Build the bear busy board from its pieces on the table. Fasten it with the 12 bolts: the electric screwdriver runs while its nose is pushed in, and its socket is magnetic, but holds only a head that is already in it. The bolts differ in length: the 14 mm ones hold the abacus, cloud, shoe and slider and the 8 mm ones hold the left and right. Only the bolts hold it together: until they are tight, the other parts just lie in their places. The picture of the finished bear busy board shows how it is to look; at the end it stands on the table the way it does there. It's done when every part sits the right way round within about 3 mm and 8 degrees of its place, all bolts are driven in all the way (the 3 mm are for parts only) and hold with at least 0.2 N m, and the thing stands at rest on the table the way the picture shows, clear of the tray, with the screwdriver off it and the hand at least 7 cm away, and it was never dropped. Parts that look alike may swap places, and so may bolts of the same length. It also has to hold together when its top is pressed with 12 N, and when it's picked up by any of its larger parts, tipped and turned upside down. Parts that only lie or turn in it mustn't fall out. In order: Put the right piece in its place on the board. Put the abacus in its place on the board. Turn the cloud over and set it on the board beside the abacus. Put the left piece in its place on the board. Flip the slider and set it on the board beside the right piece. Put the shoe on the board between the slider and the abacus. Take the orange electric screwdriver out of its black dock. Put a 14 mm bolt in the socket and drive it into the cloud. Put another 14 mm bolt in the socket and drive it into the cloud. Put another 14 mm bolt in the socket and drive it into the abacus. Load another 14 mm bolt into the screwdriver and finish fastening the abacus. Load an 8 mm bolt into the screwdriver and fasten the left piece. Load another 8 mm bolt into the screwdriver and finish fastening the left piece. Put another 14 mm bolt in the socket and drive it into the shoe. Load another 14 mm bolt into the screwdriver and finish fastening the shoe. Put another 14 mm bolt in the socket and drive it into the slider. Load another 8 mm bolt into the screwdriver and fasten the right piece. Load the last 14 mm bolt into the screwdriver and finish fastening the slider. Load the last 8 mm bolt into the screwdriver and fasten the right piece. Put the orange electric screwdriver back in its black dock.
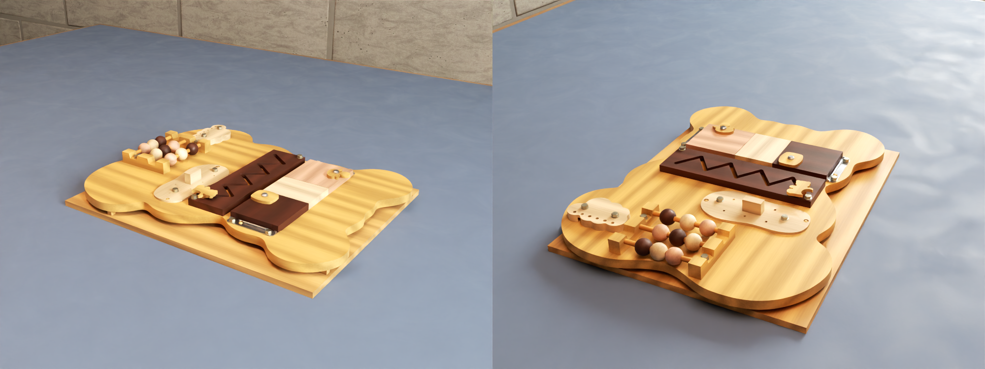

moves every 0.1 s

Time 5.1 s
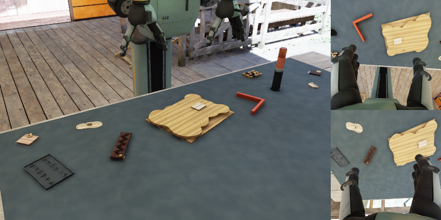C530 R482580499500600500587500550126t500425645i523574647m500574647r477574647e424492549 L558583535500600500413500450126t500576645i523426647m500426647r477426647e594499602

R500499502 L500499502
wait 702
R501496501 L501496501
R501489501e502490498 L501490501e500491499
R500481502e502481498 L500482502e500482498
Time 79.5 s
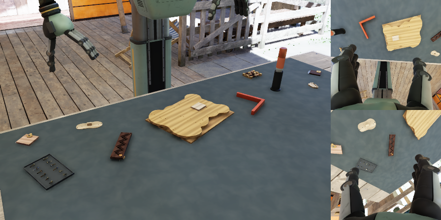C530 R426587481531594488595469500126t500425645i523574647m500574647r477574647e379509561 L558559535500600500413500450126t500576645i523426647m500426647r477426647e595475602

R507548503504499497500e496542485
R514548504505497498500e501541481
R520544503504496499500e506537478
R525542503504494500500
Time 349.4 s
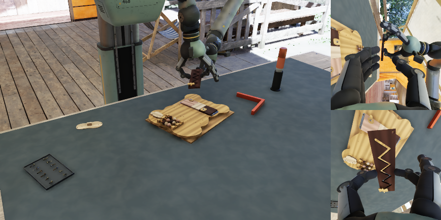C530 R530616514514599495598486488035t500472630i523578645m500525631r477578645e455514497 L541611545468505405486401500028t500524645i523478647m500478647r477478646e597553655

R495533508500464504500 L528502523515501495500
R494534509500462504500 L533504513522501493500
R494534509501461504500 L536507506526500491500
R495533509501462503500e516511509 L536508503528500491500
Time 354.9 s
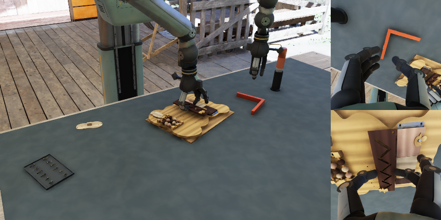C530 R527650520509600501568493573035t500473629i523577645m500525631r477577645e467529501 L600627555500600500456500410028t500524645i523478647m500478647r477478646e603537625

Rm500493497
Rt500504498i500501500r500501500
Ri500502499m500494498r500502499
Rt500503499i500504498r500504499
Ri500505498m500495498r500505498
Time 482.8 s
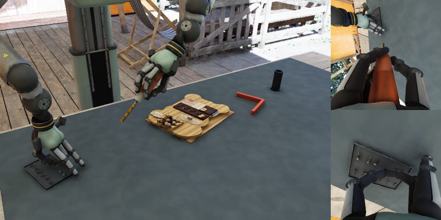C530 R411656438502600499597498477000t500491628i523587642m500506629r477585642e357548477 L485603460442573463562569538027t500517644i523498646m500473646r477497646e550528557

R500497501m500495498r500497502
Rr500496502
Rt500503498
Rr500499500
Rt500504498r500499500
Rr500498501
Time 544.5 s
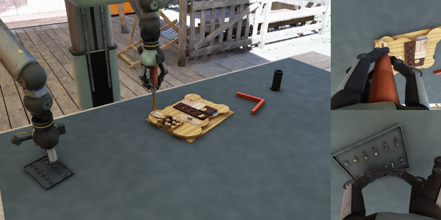C530 R407657443495600507449492586008t500486629i523602629m500512630r477603629e365535470 L491622517505600502586495552027t500517644i523499646m500472646r477498646e544520549

hold
hold
hold
hold
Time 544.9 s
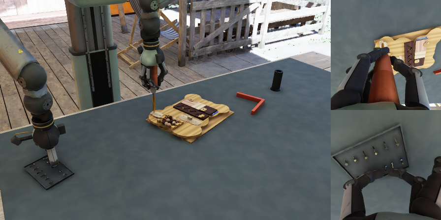C530 R407657443495600507449492586008t500486629i523602629m500512630r477603629e365535470 L491622517505600502586495552027t500517644i523499646m500472646r477498646e544520549

hold
hold
hold
hold
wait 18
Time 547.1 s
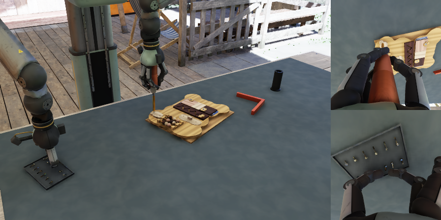C530 R407657443495600507449492586008t500486629i523602629m500512630r477603629e365535470 L491622517505600502586495552027t500517644i523499646m500472646r477498646e544520549

Lr500501500
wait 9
Lr500502499
hold
hold
hold
hold
hold
hold
hold
hold
Lr500501500
hold
hold
hold
Lr500502499
hold
hold
Lr500501499
L500499502
L500501502
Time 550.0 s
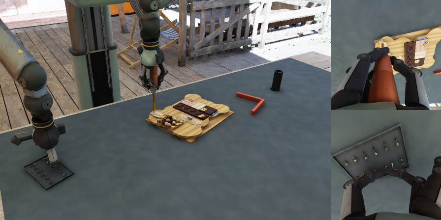C530 R407657443495600507449492586008t500486629i523602629m500512630r477603629e365535470 L491622517505600502586495552027t500517644i523499646m500472646r477498646e544520549

hold
L500501501
L500501501
Lr500501500
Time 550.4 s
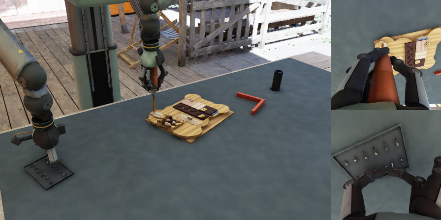C530 R407657443495600507449492586008t500486629i523602629m500512630r477603629e365535470 L491623517505600502586495552027t500516644i523499646m500472646r477498646e544521549

L500500501
L500500501
L500500502
L500501502
hold
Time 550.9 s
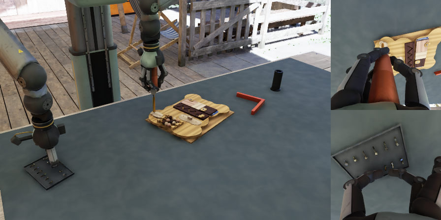C530 R407657443495600507449492586008t500486629i523602629m500512630r477603629e365535470 L491623517505600502586495552027t500516644i523499646m500472646r477498646e544521549

hold
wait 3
Le503525508
L500501501
L500501502500500501500
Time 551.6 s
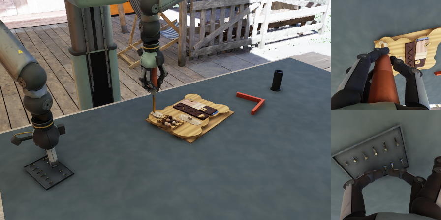C530 R407657443495600507449492586008t500486629i523602629m500512630r477603629e364535470 L491624517505600502585495552027t500516644i523499646m500472646r477498646e545527551

R501502501
R500508502
R500510502 L500502501
R501509501
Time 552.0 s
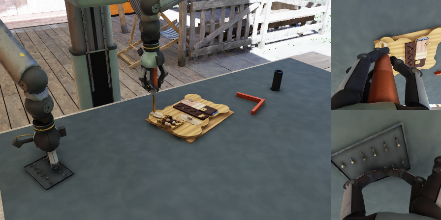C530 R407660443495600507449492586008t500486629i523602629m500512630r477603629e366537470 L491624517505600502586495551027t500516644i523499646m500472646r477498646e545527551

R501509501 L500501502
R500509502
R499507503t500497503m500501501
Rt500498502i500499502m500498500r500498501
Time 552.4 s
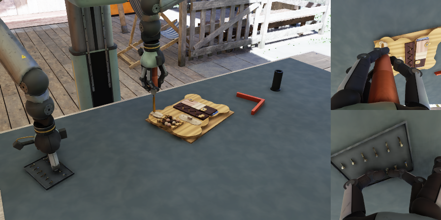C530 R408661443496600506449492586006t500488626i523602629m500512629r477603629e367538470 L491624517505600501586495551027t500516644i523499646m500472646r477498646e545528551

Rt500500502i500496503m500495499r500494505 L499502501
Ri500494505r500494505
Rt500500502i500494505r500494505
Rt500500502i500494505m500498500r500494505
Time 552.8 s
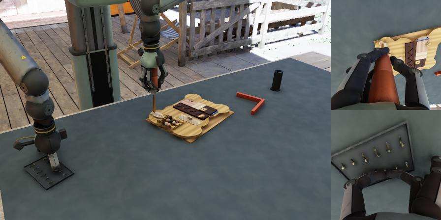C530 R408661442496600506449493586000t500490625i523598633m500508627r477597634e367538470 L491624517505600502586495551027t500516644i523499646m500472646r477498646e545528551

Rt500500502i500494505m500498500r500493505
Ri500493505r500493504
Rt500501503i500493504r500493504
R498506504i500493504r500493504
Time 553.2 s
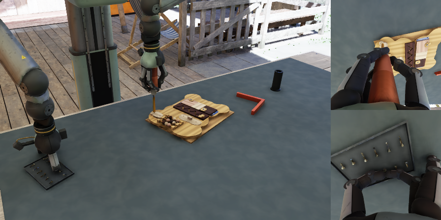C530 R408661443496600506449492586000t500490624i523592638m500506627r477591637e367538470 L491624517505600501586495551027t500516644i523499646m500472646r477498646e545528551

Ri500493504m500499500r500493504
Ri500493504m500498500
Rr500493504
Rt500501502i500493504r500493504
hold
Ri500493504r500493504
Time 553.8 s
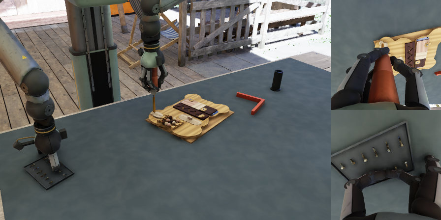C530 R408661443495600507449492586000t500490625i523589639m500507627r477589639e367538470 L491624517505600501586495551027t500516644i523499646m500472646r477498646e545528551

Re494519508
hold
Ri500493504
R499505503r500493504
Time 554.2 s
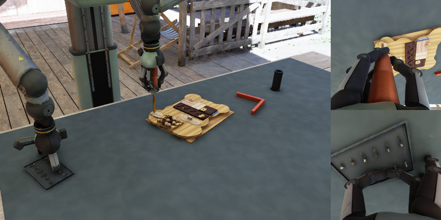C530 R408661443495600507449491586000t500491625i523588639m500507628r477588639e366542472 L491624517505600501586495551027t500516644i523499646m500472646r477498646e545528551

R499502504i500493504
R499498503
R499494502t500501501i500493504m500497499r500493504 L499501501
R499490501t500502501i500493504r500494503
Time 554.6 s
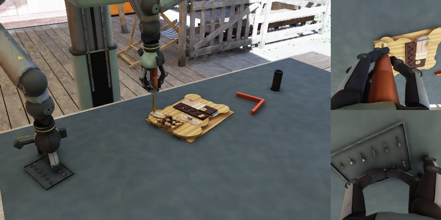C530 R408660444495600508449491586000t500491627i523584642m500506628r477584642e364541472 L491624517505600502586495551027t500516644i523499646m500472646r477498646e545528551

R499485501t500502500i500494503m500497499r500494503
R500487501
R500493501t500503499m500496498
R500498501
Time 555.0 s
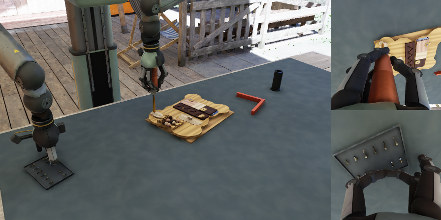C530 R407656443495600507449492586000t500491627i523578645m500506629r477579645e362539472 L491624517505600502586495551027t500516644i523499646m500472646r477498646e545528551

hold
Rm500495498
hold
hold
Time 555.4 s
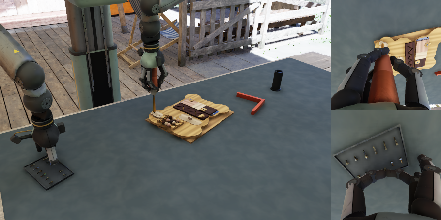C530 R407656443495600507449492586000t500492628i523578645m500506629r477578645e362539472 L491624517505600502586495551027t500516644i523499646m500472646r477498646e545528551

Rt500503499
hold
hold
Rm500495497
Rt500503498
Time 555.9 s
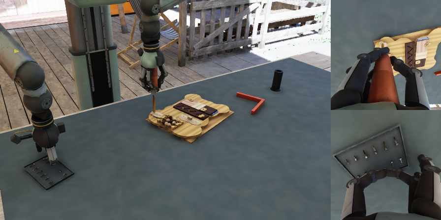C530 R407656443495600507449492586000t500492628i523578645m500506630r477578645e362539472 L491624517505600502586495551027t500516644i523499646m500472646r477498646e545528551

hold
Rt500502499i500501500m500496498r500501500
Ri500504498r500504498
Ri500505497r500505498
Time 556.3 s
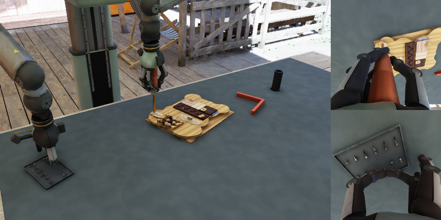C530 R407656443495600507449492586000t500492628i523579645m500506630r477579644e362539472 L491624517505600502586495551027t500516644i523499646m500472646r477498646e545528551

Ri500505497r500505497
Ri500504498r500504498
Ri500503498r500503498
Ri500502499
Rt500503499
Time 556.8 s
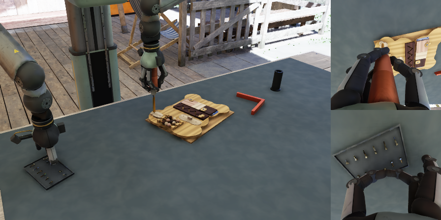C530 R407656443495600507449492586000t500492628i523585641m500505630r477585641e362539472 L491624517505600502586495551027t500516644i523499646m500472646r477498646e545528551

hold
hold
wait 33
L500500502
L500497502e500494499
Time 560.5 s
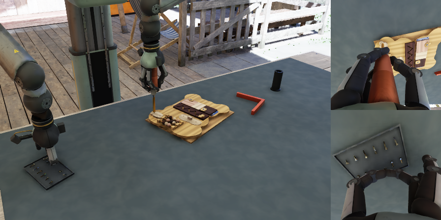C530 R407656443495600507449492586000t500493628i523586641m500506630r477586641e362539472 L491624517505600502586495551027t500516644i523499646m500472646r477498646e545527551

L500495501
L500496501
hold
hold
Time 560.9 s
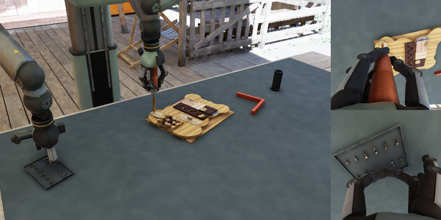C530 R407656443495600507449491586000t500493628i523586641m500506630r477586641e362539472 L491623517505600502586495551027t500516644i523499646m500472646r477498646e545526551

hold
hold
hold
hold
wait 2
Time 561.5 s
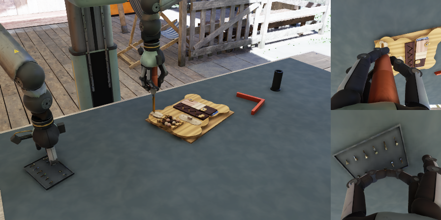C530 R407656443495600507449492586000t500493628i523586641m500506630r477586641e362539472 L491623517505600502586495551027t500516644i523499646m500472646r477498646e545526551

L500500502
L500501502
L500501501
L500502501
hold
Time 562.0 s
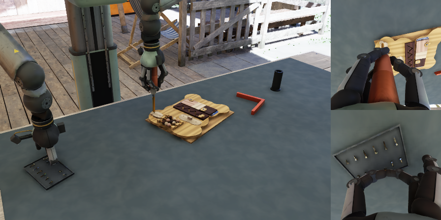C530 R407656443495600507449492586000t500493628i523586641m500506630r477586641e362539472 L491623517505600502586495551027t500516644i523499646m500472646r477498646e545526551

hold
hold
L500502502
hold
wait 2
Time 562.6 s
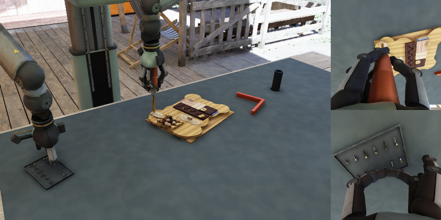C530 R407656443495600507449492586000t500493628i523586641m500506630r477586641e362539472 L491623517505600502586495551027t500516644i523499646m500472646r477498646e545526551

hold
Le500516504
hold
hold
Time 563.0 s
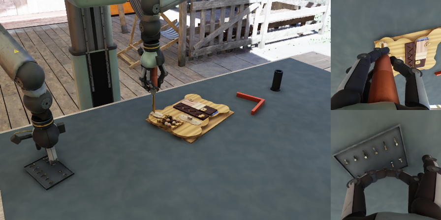C530 R407656443495600507449492586000t500493628i523586641m500506630r477586641e362539472 L491623517505600502586495551027t500516644i523499646m500472646r477498646e545530552

hold
hold
L500502502
hold
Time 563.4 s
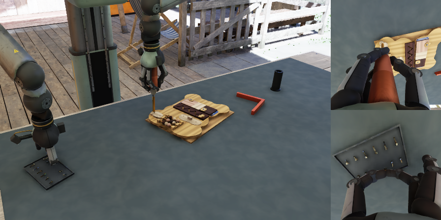C530 R407656443495600507449492586000t500493628i523586641m500506630r477586641e362539472 L491623517505600502586495551027t500516644i523499646m500472646r477498646e545530552

hold
Rt500503498m500497498
hold
hold
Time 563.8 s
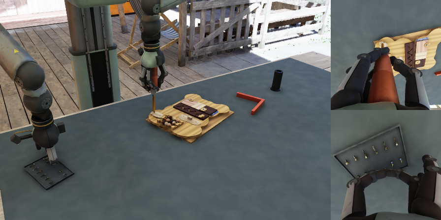C530 R407656443495600507449492586000t500493628i523586641m500506630r477586641e362539472 L491623517505600502586495551027t500516644i523499646m500472646r477498646e545530552

hold
hold
hold
hold
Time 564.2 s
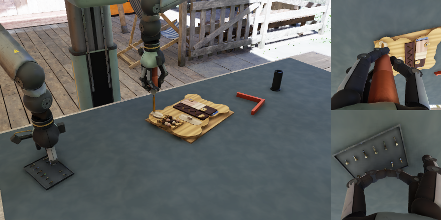C530 R407656443495600507449492586000t500493628i523586641m500506630r477586641e362539472 L491623517505600502586495551027t500516644i523499646m500472646r477498646e545530552

hold
hold
hold
hold
